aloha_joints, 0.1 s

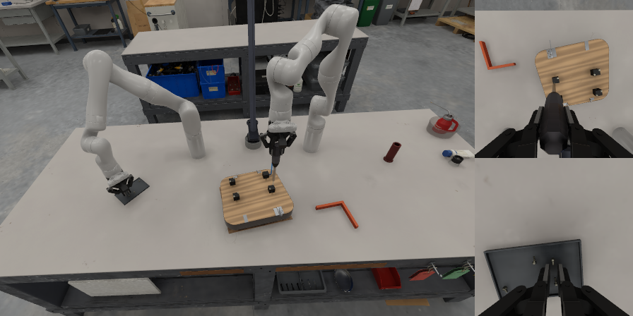R joints -70 45 -31 108 36 38 59, 339 -660 33, 0 0 -100, 67 -74 0, 11. L joints 27 17 -17 85 6 77 -44, 395 62 318, 3 0 -100, 0 -100 0, 30. Camera 1043 -77 929, -71 -2 -71, 2 100 -5
[0.469, 0.295, -0.289, 1.491, 0.098, 1.350, -0.762, 0.36, -1.227, 0.778, -0.542, 1.884, 0.635, 0.660, 1.031, 0.13]

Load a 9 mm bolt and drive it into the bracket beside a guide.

[0.469, 0.294, -0.289, 1.489, 0.097, 1.353, -0.762, 0.23, -1.222, 0.783, -0.536, 1.884, 0.640, 0.653, 1.027, 0.13]
